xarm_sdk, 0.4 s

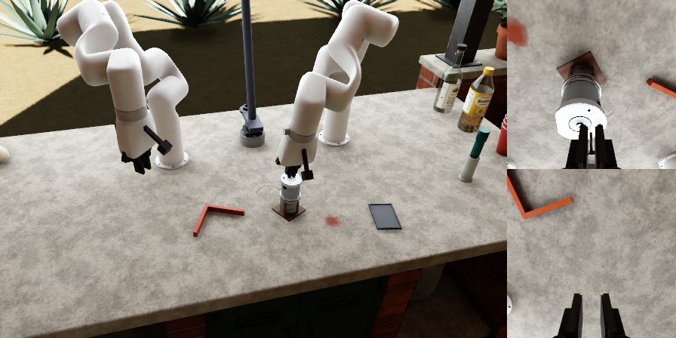R 431 -411 270, 0 0 -100, 72 -69 0, 17. L 451 9 189, -23 -5 -97, 3 -100 4, 6. Camera 1367 -335 930, -77 19 -61, 24 97 0
right.set_servo_cartesian([430.5, -411.1, 270.2, -179.9, 0.1, 46.4])
right.set_gripper_position(162)
left.set_servo_cartesian([451.3, 9.5, 189.4, 177.5, 13.3, 0.9])
left.set_gripper_position(58)

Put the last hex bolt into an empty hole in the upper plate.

right.set_servo_cartesian([430.5, -411.3, 270.2, -179.9, 0.1, 46.4])
left.set_servo_cartesian([460.1, 9.8, 174.4, 177.4, 6.1, 1.0])
left.set_gripper_position(0)
